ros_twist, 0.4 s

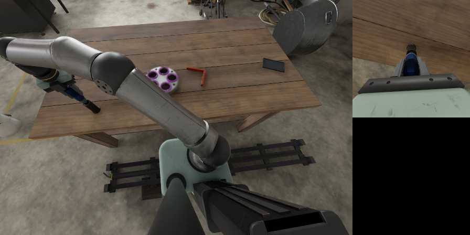R 384 579 159, 1 0 -100, 34 -94 1, 33. Base. Camera -9 142 631, 40 -5 -91, -13 -99 0

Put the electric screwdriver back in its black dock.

twist: {linear: {x: 0.000, y: -0.001, z: -0.019}, angular: {x: 0.00, y: 0.00, z: 0.00}}
gripper: {position: 0.023}
cmd_vel: {linear: {x: 0.000, y: 0.000}, angular: {z: 0.000}}
